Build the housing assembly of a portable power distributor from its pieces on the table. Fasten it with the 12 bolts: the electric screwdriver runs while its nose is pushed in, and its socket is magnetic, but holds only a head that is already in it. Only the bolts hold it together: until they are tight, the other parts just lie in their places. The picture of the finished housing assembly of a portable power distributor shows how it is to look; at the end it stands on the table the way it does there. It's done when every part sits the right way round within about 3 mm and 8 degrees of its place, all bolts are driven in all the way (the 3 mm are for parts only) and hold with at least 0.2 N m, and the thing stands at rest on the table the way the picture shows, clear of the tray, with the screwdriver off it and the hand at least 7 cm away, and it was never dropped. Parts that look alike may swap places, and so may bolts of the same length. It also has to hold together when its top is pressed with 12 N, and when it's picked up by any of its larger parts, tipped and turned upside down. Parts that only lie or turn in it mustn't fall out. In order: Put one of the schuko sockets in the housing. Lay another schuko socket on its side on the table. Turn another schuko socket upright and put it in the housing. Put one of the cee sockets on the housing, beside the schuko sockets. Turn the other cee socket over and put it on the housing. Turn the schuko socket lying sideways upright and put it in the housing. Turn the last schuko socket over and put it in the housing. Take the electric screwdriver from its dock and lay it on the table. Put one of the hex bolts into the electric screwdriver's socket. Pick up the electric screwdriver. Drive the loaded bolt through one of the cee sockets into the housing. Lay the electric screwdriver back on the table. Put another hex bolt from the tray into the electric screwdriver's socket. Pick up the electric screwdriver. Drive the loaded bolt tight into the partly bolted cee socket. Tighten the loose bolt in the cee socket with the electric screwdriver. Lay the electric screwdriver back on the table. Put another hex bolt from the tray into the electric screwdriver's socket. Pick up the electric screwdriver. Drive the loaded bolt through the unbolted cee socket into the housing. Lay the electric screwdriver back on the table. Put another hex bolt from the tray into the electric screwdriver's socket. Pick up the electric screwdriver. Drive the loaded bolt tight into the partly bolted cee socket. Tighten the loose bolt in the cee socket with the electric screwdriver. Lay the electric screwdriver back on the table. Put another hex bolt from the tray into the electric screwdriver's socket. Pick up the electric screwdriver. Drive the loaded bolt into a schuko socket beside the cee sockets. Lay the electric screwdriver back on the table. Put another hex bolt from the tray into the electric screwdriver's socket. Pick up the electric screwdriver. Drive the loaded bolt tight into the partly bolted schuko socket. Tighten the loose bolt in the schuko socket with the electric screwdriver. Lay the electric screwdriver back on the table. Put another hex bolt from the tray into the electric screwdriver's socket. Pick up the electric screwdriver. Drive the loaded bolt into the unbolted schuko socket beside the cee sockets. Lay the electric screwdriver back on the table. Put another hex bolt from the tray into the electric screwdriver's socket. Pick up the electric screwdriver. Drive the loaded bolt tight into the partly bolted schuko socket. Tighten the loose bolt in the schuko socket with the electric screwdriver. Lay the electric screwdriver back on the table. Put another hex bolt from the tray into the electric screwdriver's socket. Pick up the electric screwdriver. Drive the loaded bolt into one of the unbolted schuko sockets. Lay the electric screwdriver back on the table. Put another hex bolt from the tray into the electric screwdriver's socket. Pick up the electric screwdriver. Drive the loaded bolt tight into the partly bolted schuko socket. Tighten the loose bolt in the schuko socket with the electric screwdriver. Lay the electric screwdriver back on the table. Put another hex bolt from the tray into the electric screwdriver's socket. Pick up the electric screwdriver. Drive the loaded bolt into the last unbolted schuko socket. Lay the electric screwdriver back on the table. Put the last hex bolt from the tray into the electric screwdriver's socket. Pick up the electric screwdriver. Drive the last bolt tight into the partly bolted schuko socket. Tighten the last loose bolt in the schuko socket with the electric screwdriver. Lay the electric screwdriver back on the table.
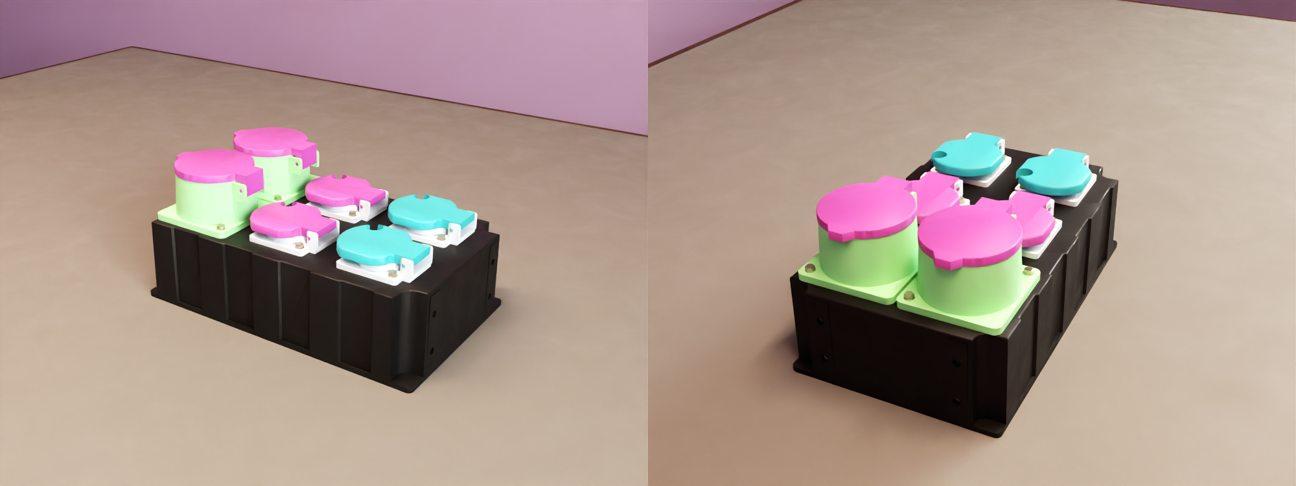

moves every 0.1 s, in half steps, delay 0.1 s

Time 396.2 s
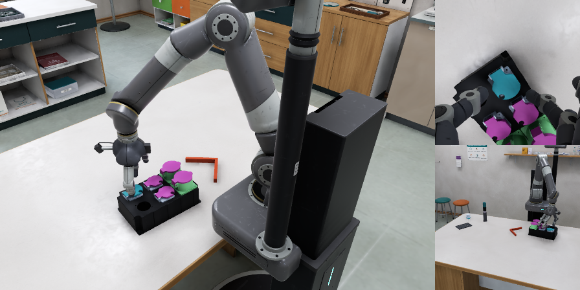C535 R431697481496600505494495600061t500456676i530610667m500541678r470609669e507563462

Ri500508493r500511491
Ri500504497
Ri500502498
hold
